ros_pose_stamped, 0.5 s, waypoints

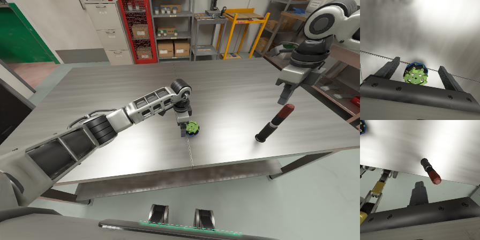R 452 -308 255, -7 -16 -98, 63 -77 8, 0. L 472 34 52, 0 0 -100, 96 27 0, 100. Base. Head 5 50. Camera 117 7 519, 64 6 -77, 9 -100 0
right_pose: {position: {x: 0.4516, y: -0.3079, z: 0.2548}, orientation: {x: 0.938, y: 0.334, z: -0.059, w: 0.064}}
right_gripper: {position: 0.0000}
left_pose: {position: {x: 0.4721, y: 0.0339, z: 0.0520}, orientation: {x: 0.604, y: 0.797, z: -0.001, w: 0.002}}
left_gripper: {position: 0.0999}
base: {forward: 0.0000, left: 0.0000, turn_left: 0.000}
head: {pan: 0.088, tilt: 0.874}

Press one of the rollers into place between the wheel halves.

right_pose: {position: {x: 0.4355, y: -0.2391, z: 0.1948}, orientation: {x: 0.753, y: 0.623, z: -0.079, w: 0.194}}
left_pose: {position: {x: 0.4716, y: 0.0336, z: 0.0517}, orientation: {x: 0.604, y: 0.797, z: -0.001, w: 0.002}}
left_gripper: {position: 0.1000}
base: {forward: -0.0004, left: 0.0000, turn_left: 0.000}
